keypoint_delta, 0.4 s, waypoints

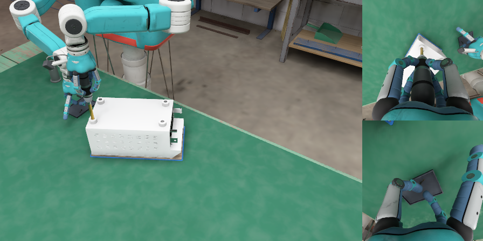R -401 807 1016, 0 100 0, -96 0 27, 6, tips 0 -9 111, 96 0 108, 0 10 111, -95 0 109. L -286 582 813, -3 100 0, -97 -3 25, 22, tips 0 17 122, 18 0 122, 0 -18 122, -17 0 122. Base. Camera 848, 0 66 75, 100 0 0

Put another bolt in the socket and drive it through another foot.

R500501500504499498496499501t500500500i500500500m500500500r499500499 L499506499516501497487500504t501474483i463502471m504535474r534503475 B500500500
